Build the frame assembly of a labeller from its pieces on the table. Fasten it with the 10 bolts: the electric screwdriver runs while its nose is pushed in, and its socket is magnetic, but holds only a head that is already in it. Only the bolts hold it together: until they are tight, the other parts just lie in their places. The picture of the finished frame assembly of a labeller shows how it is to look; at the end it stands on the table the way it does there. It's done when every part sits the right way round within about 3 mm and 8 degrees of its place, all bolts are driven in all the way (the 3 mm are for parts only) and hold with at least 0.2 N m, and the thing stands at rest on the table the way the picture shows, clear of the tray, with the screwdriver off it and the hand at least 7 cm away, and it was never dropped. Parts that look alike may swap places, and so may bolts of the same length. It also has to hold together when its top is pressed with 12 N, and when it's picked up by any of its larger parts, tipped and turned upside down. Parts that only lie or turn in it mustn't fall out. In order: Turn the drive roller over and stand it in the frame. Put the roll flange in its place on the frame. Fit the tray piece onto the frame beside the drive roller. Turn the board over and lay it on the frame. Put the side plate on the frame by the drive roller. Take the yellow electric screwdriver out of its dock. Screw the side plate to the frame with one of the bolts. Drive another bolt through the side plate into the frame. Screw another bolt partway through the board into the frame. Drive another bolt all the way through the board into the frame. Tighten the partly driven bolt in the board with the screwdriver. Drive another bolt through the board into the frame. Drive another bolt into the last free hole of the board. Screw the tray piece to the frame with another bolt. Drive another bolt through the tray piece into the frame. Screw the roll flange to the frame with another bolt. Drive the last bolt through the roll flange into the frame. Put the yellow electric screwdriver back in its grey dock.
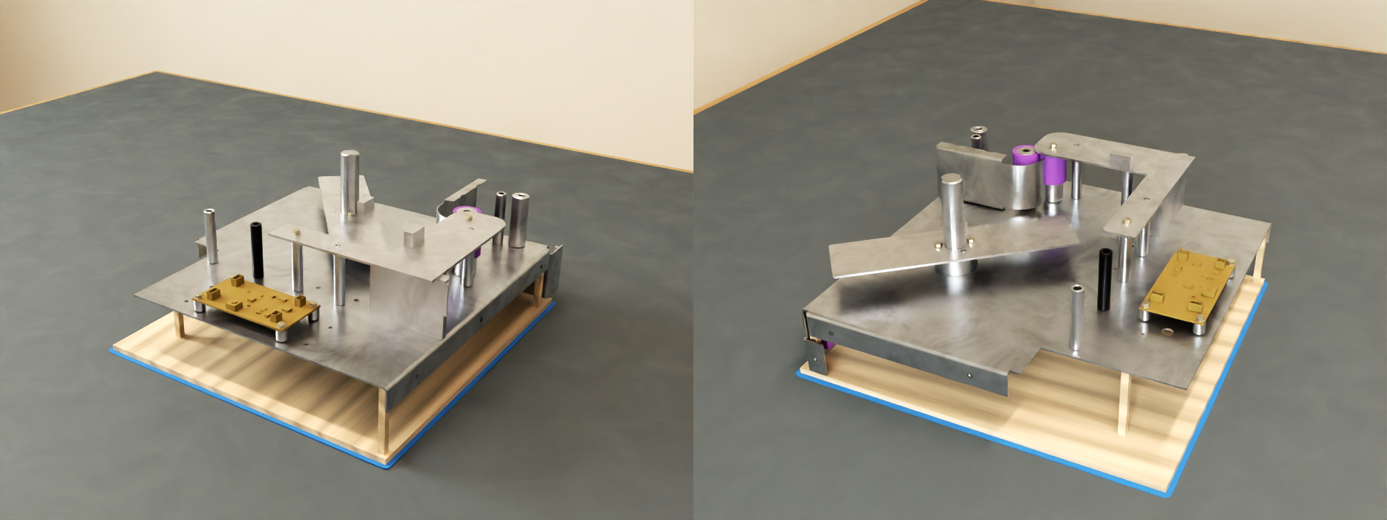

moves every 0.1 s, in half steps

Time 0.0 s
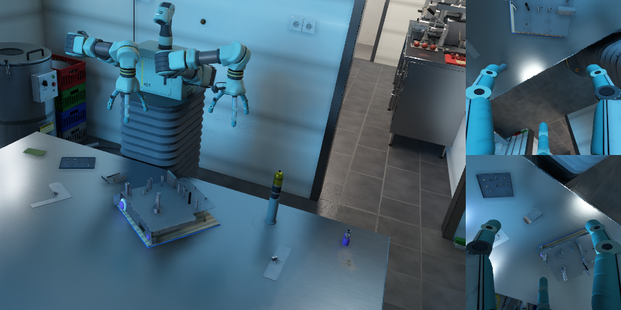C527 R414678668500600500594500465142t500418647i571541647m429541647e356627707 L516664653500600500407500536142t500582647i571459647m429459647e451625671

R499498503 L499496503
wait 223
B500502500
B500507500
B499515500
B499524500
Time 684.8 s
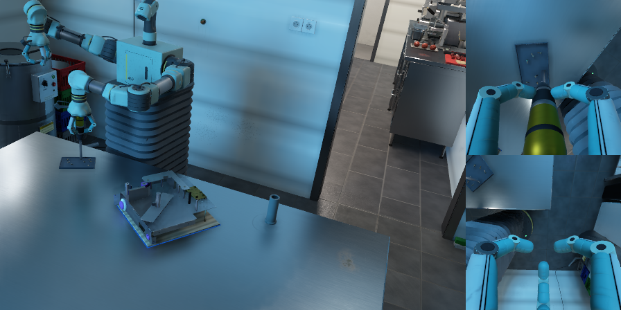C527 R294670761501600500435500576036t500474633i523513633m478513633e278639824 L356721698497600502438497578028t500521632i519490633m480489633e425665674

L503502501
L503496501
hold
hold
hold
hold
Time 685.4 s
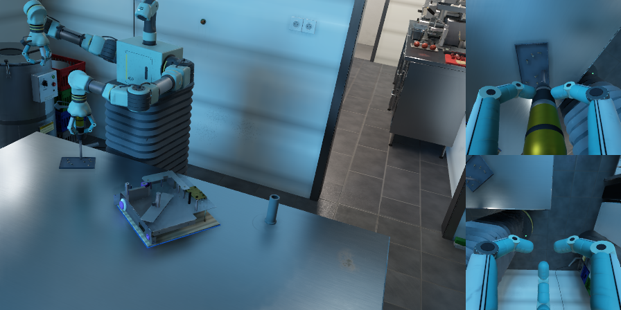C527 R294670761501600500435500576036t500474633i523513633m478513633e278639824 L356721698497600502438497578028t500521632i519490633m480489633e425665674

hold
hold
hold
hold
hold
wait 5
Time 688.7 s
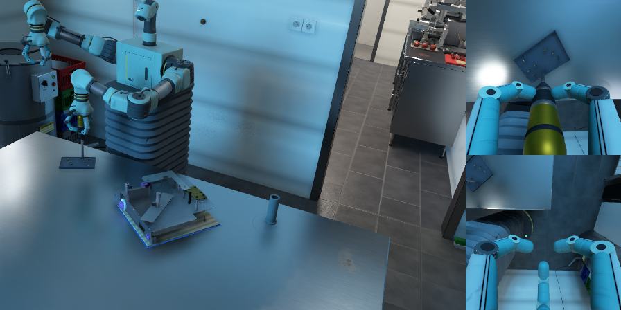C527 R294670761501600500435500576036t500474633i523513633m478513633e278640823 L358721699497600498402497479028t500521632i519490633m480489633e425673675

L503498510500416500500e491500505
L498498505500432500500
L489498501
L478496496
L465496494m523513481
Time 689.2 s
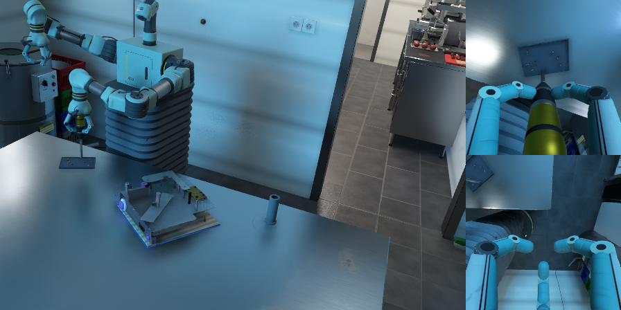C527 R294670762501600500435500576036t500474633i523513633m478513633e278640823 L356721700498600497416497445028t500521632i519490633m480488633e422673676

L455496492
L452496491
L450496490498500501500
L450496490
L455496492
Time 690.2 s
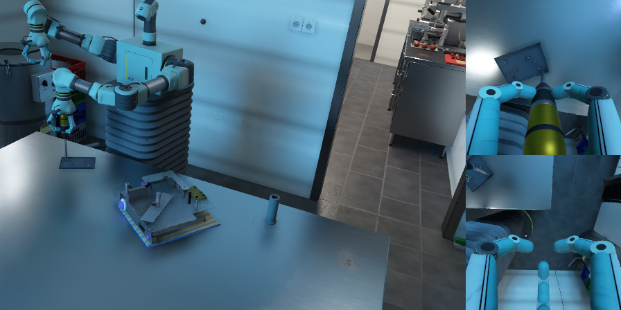C527 R294670762501600500435500576036t500474633i523513633m478513633e278640823 L340721697498600498406497465028t500521632i519490633m480489633e410669682

L503498501500574500500
L503498501500574500500
L501498502500568500500
L496496505501558502500
L494496505501548502500
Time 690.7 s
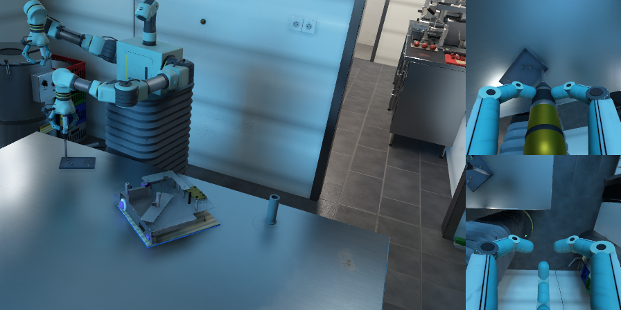C527 R294670762501600500435500576036t500474633i523513633m478513633e278640823 L340721697497600499401497514028t500521632i519490633m480489633e411665681

L489496506500538500500
L490498507500526500500
L491498509
L493498508501506502500
Lt500485489
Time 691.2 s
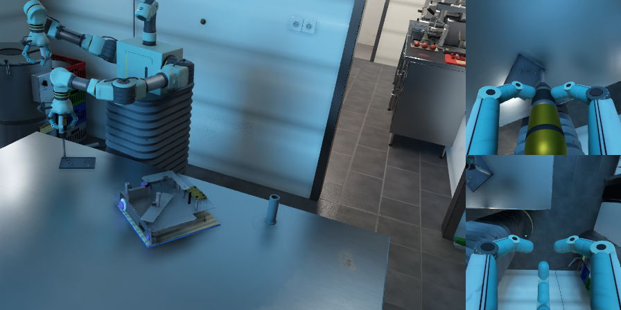C527 R294670762501600500435500576036t500474633i523513633m478513633e278640823 L338721698497600499404498529028t500521632i519490633m480488633e408663683

L500496504
L504494503
L507488501502502504500
L512480496502506504500
L529476491503512510500
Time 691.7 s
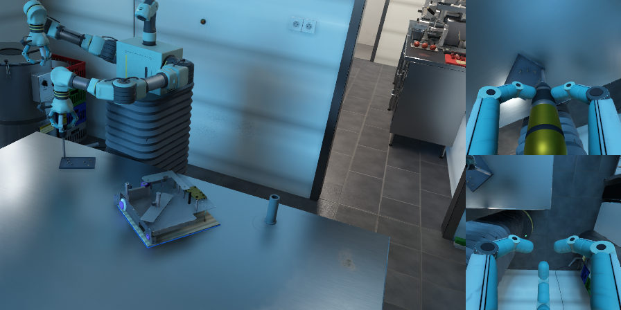C527 R294670762501600500435500576036t500474633i523513633m478513633e278640823 L338720698496600499405497531028t500521632i519490633m480489633e409663682

L551476485504518520500
L575488483506518537500e625552437
L592502481506514555500
L600518484511506569500
L601530486512502575500
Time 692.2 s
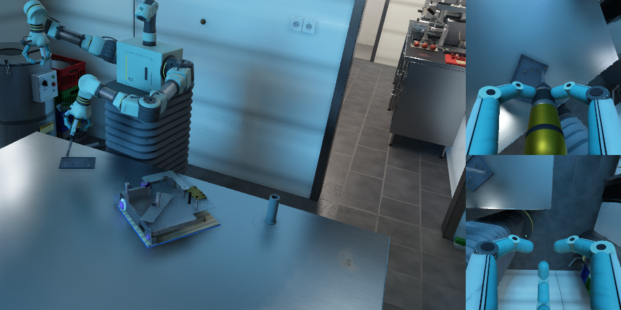C527 R294670761501600500435500576036t500474633i523513633m478513633e278640823 L353720695463593505415464539028t500521632i519490633m479489633e436674671

L598540489513500577500
L593550492512500575500
L584560492512500575500
L577568491511500573500
L563562492509500565500
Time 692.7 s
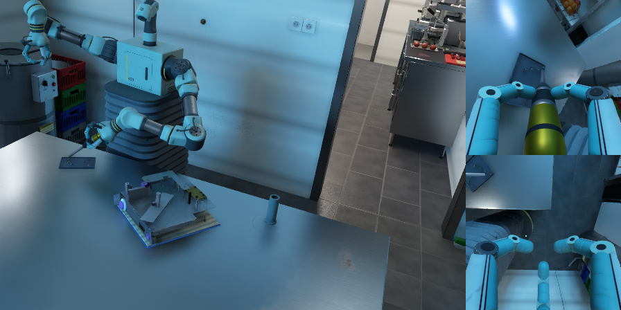C527 R294670762501600500435500576036t500474633i523513633m478513633e278640824 L369732693421560513447422534028t500521632i519490633m479489633e482705681

L546548494506498551500e604560586
L527528495503498532500
hold
hold
hold
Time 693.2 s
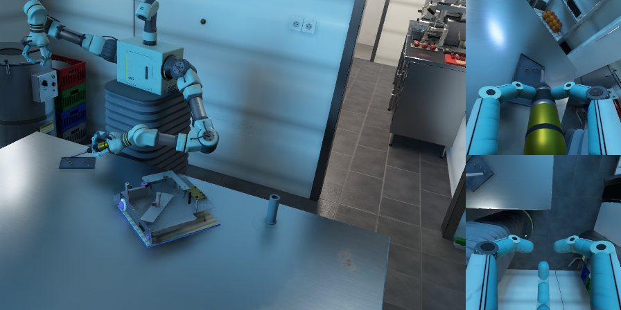C527 R294670761501600500435500576036t500474633i523513633m478513633e278639824 L374737692411544513462413532028t500521632i519490633m479489633e496712692

L503496501
Lm524512481
hold
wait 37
L501498502
L499500503
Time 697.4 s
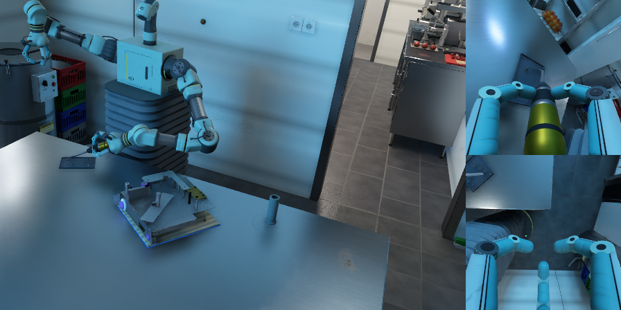C527 R294670761501600500435500576036t500474633i523513633m478513633e278639824 L374737692411544513462413532028t500521632i519490633m480488633e496712692

L497502504
L494504505
L492506506
L492506506
L494506505
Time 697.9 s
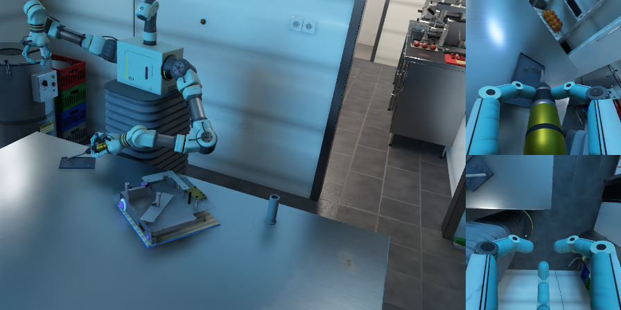C527 R294670761501600500435500576036t500474633i523513633m478513633e278639824 L372738692411544513462413532028t500521632i519490633m480488633e495714692

L494504505498500501500
L495502507
L495500507
L495498507
hold
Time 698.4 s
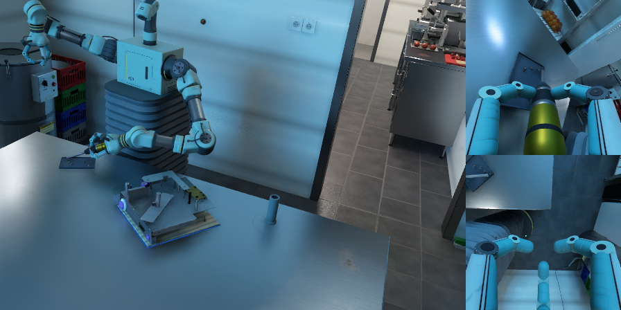C527 R294670761501600500435500576036t500474633i523513633m478513633e278639824 L370739694411543513463413532028t500521632i519490633m480489633e493715693

L497496504
L499496503
hold
hold
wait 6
L499496503
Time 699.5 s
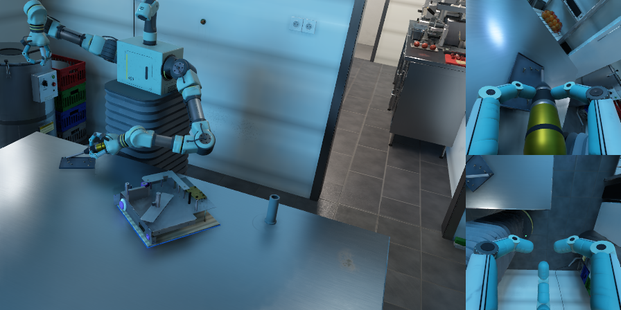C527 R294670761501600500435500576036t500474633i523513633m478513633e278639824 L370739694411543513462413532028t500521632i519490633m480488633e493716693

L498496501
L496496502
L496496500
hold
L496498500
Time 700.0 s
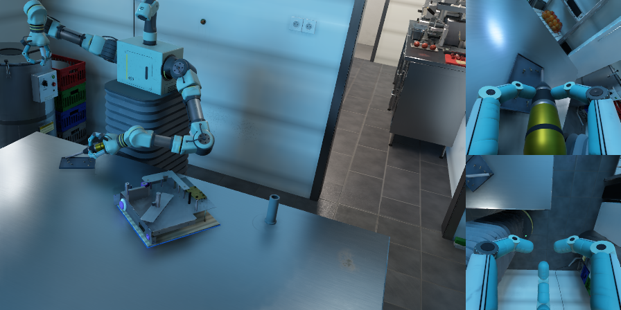C527 R294670761501600500435500576036t500474633i523513633m478513633e278639824 L369739694411543513462413532028t500521632i519490633m480488633e492716693

hold
L496498502
L498496501
L496496502
L496496502
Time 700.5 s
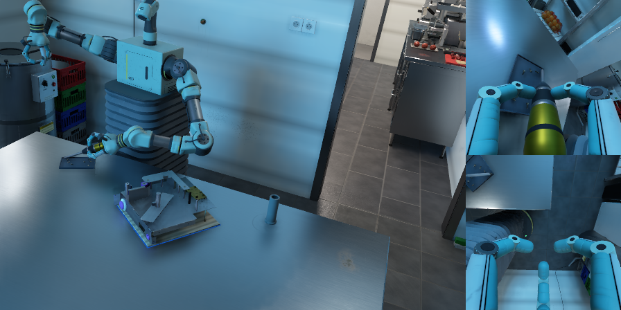C527 R294670761501600500435500576036t500474633i523513633m478513633e278639824 L368739693411543513463413532028t500521632i519490633m480488633e491716693

L496496502
L503496501
hold
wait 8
L499498503
L497498504500502500500
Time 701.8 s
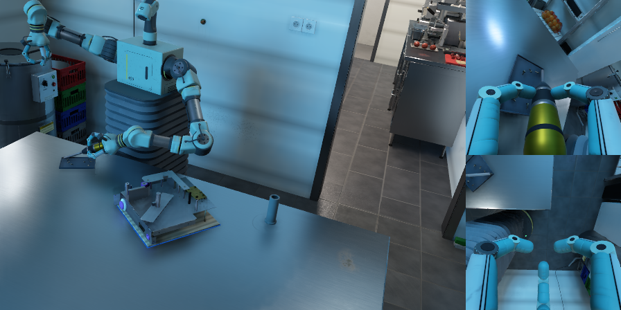C527 R294670761501600500435500576036t500474633i523513633m478513633e278639824 L368739693411543513462413532028t500521632i519490633m480488633e491716693

L497496504489508501500
L497496504477514503500
L499498503464520505500
L500498504460522505500
L500498504458524506500
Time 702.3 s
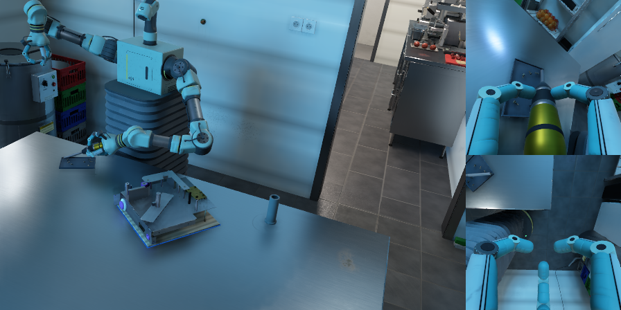C527 R295670761501600500435500576036t500474633i523513633m478513633e278639824 L368739693411543514468419549028t500521632i519490632m480488633e490714691

L498498505457524504500
L500498504455524505500
L500498504455526505500
L500498504458526506500
L500498504458524506500
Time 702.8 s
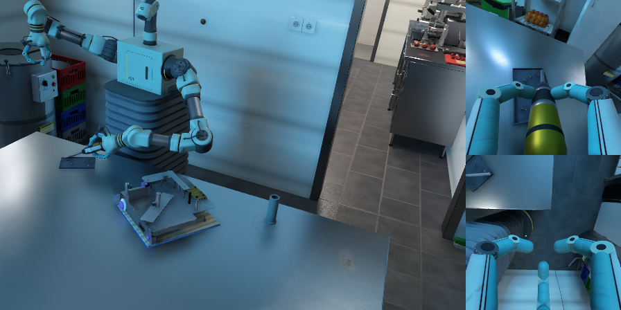C527 R295670761501600500435500576036t500474633i523513633m478513633e278639824 L368739694411544515482438577028t500521632i519490632m480488633e490710687

L500498504458524506500
L500498504457524504500
L502498504457524504500
L502498504457524504500
L502498504457524504500
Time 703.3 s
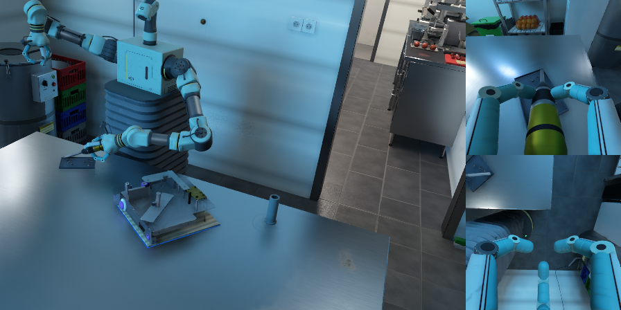C527 R294670761501600500435500576036t500474633i523513633m478513633e278639824 L368739694412544515497462592028t500521632i519490632m480488633e490706685

L500498504459524503500
L500498504459524503500
L501498506459524503500
L503498505459526503500
L503498505459526503500
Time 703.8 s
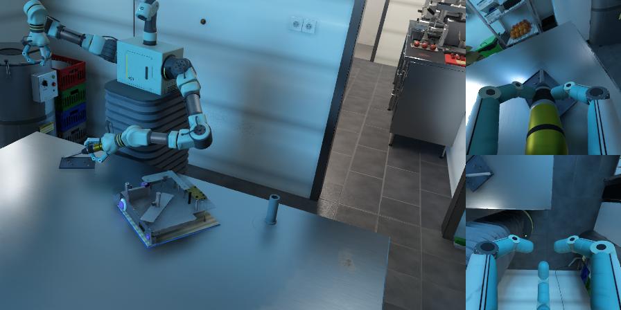C527 R294670761501600500435500576036t500474633i523513633m478513633e278639824 L368739694412546516514492599028t500521632i519490632m480488633e489702682

L502498504457524504500
L500498504459524503500i478513482
L503498505470518502500
L505498504
L511498503
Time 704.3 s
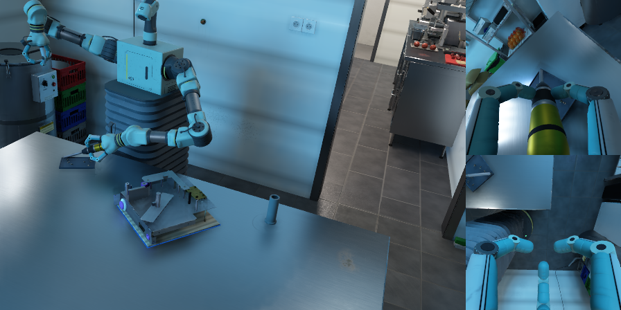C527 R294670761501600500435500576036t500474633i523513633m478513633e278639824 L368740694413547516529521594028t500521632i519490632m479489633e488699680

L513498502
L516496501499502498500
L514494502
L513488500502500499500
L512482501506498499500
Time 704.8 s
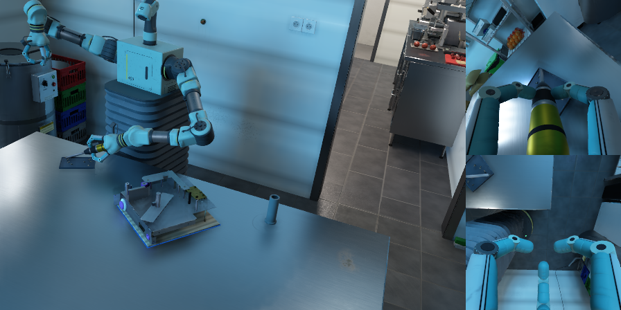C527 R294670761501600500435500576036t500474633i523513633m478513633e278639824 L371740694413547517529521593028t500522632i519490632m479489633e490697680

L511482499520490496500
L510484497537480494500
L512488496552472491500e511506508
L511490494561466491500m524511480
L512490496565464491500
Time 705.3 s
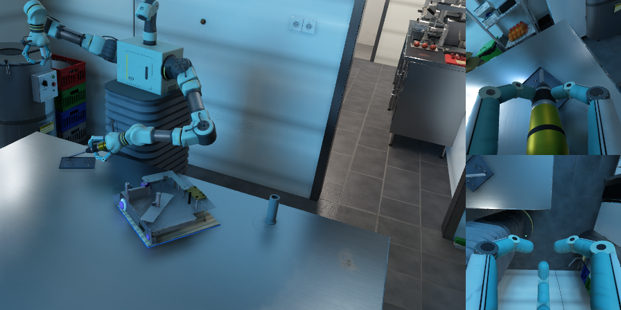C527 R294670761501600500435500576036t500474633i523513633m478513633e278639824 L372737693413546517516494599028t500521632i519490632m479489633e493697681

L512492496565464491500
L510492497559470492500
L508492498546476494500
L506494499529484496500
hold
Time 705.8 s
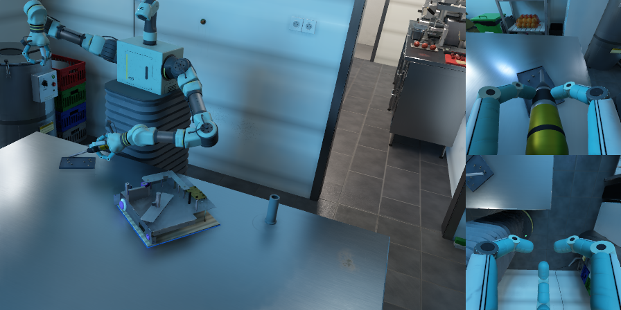C527 R294670761501600500435500576036t500474633i523513633m478513633e278639824 L374736692412545517496458591028t500521632i519490632m479489633e496701684

hold
hold
hold
hold
hold
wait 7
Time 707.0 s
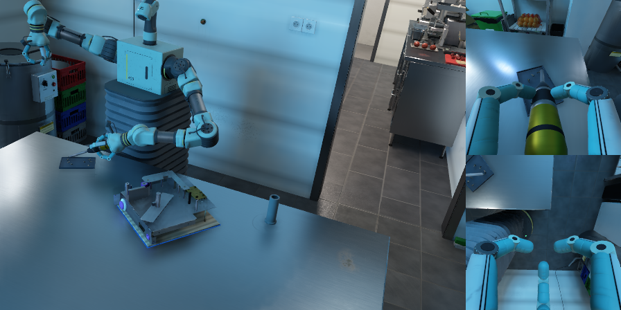C527 R294670761501600500435500576036t500474633i523513633m478513633e278639824 L374736692412545516493455589028t500521632i519490632m480488633e496701684

hold
hold
hold
hold
hold
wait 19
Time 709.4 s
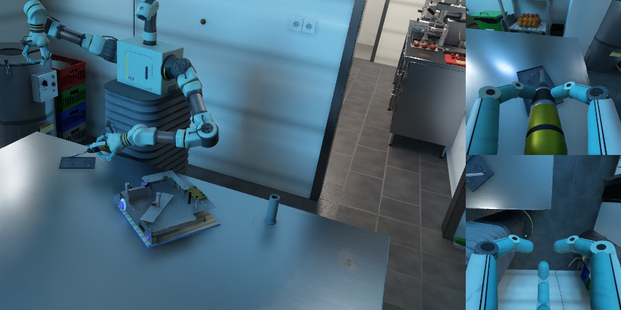C527 R294670761501600500435500576036t500474633i523513633m478513633e278639824 L374736692412545516493455589028t500521632i519490632m480488633e496701684

hold
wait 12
L499490503501500497500
L495476503500500491500
L497454499500498482500
L508434489499496473500
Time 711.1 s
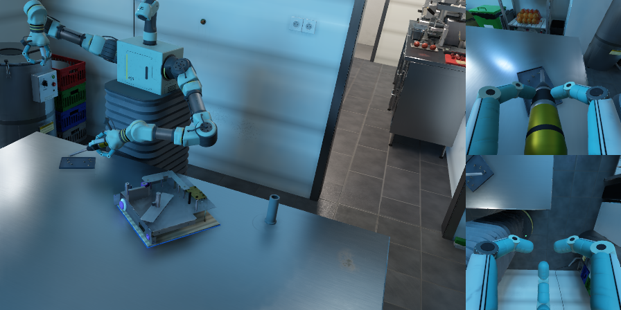C527 R294670761501600500435500576036t500474633i523513633m478513633e278639824 L374734692414549516491455589028t500521632i519490632m480488633e494700683

L532424474504492469500
L563424456510488468500
L587432443514484470500
L602438435516482471500
L605440434517480473500
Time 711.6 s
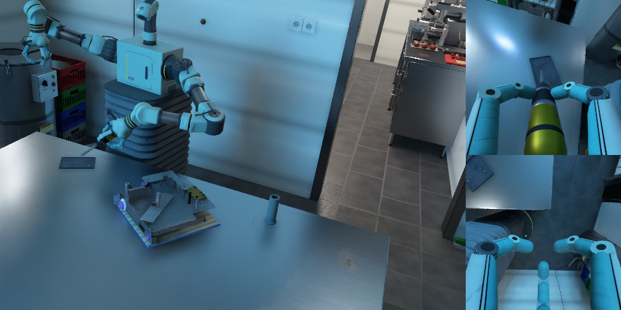C527 R294670761501600500435500576036t500474633i523513633m478513633e278639824 L388719681427567513471452583028t500521632i519490632m480488633e500684679

L605442434517480473500
L605444434516478474500
L604444432516478474500
L604444432516476474500
L604444432514476475500
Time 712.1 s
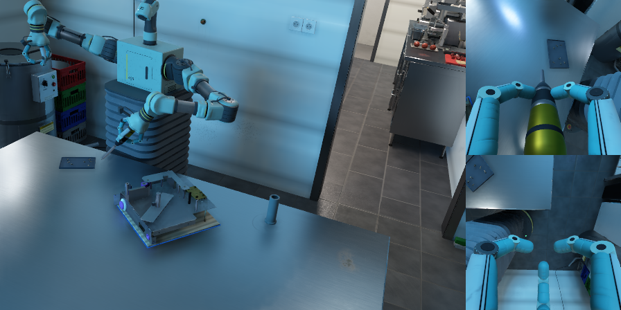C527 R295670761501600500435500576036t500474633i523513633m478513633e278639824 L410708667439578510449451571028t500521632i519490632m480488633e512670683

L604444432513476473500
L604444432511476474500
L604444432511474474500
L605446434511474474500
L607446433509472475500
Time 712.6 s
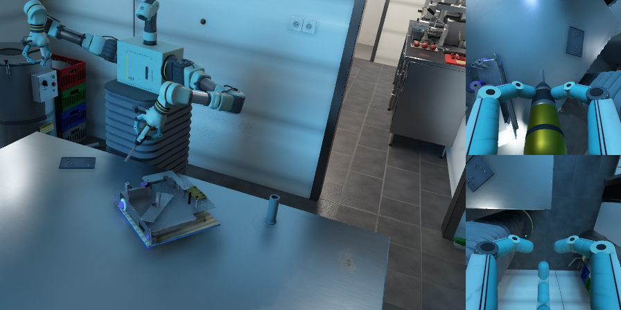C527 R295670761500600500435500576036t500474633i523513633m478513633e278639824 L433698652453588508429457556028t500521632i519490632m480488633e518662686

L607446433508472473500
L606448431507472474500
L606452431507472474500
L606456431507472474500
L608462430504470473500
